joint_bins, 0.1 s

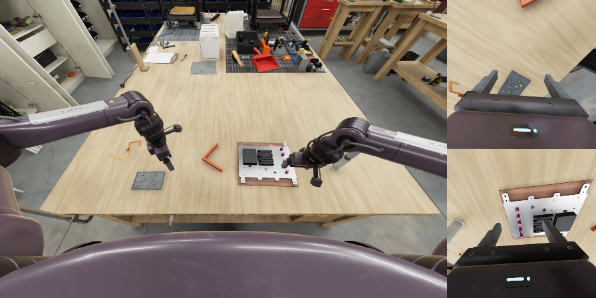R joints 93 74 -112 120 -62 -20 135, 430 -307 156, 26 -1 -97, 5 100 1, 88. L joints 89 50 -105 99 -75 -3 -104, 473 246 152, 0 0 -100, -88 -47 0, 102. Torso joints 780. Base. Head 0 55. Camera 128 -1 720, 57 0 -82, 0 -100 0

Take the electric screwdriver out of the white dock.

130 131 131 124 123 129 133 173 128 128 128 128 128 128 128 236 128 128 128 128 128 128
